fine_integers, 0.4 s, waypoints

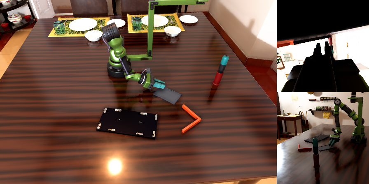R 222 268 34, 9 92 -38, -100 9 0, 16. Camera 1111 41 865, -71 6 -70, 9 100 0
22176,26815,3446,-14074,15416,9432,1560

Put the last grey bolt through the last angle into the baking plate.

22201,26823,3038,-13840,15564,9275,1061
